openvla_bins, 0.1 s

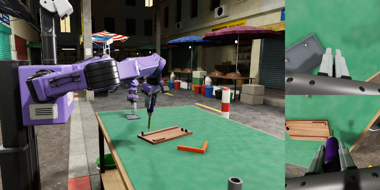R 39 43 1037, -7 83 55, -74 33 -59, 30. L -65 120 1661, 6 99 -12, -38 -9 -92, 8. Base. Camera 1203, 0 -99 -15

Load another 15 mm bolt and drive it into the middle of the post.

130 130 110 122 128 126 59 125 128 146 137 108 129 25 128 128 128
